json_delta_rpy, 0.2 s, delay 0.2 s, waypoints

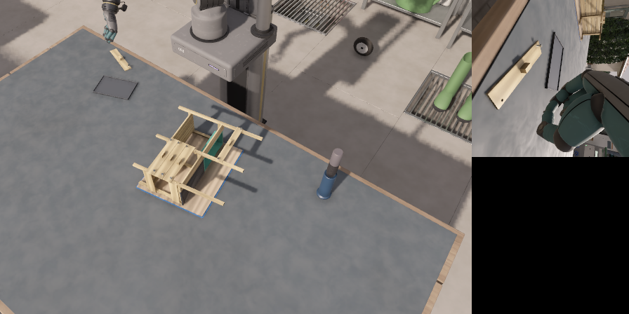R 264 -387 63, 56 -25 -79, 42 91 1, 0, tips 15 35 90, 16 45 91, 6 37 56. Base. Camera 1042 854 1138, -48 -35 -81, -60 80 1

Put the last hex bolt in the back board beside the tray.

{"arm": {"position": {"x": 6.9, "y": -3.5, "z": 4.9}, "rotation": {"roll": 4.3, "pitch": 9.2, "yaw": -12.7}, "thumb": {"thumb_x": 0.3, "thumb_y": 0.9, "thumb_z": -1.4}, "index": {"index_x": 0.5, "index_y": -1.5, "index_z": -1.2}, "middle": {"middle_x": -0.1, "middle_y": 0.0, "middle_z": -0.8}}, "base": {"forward": -0.1, "left": -0.7, "turn_left": 0.0}}
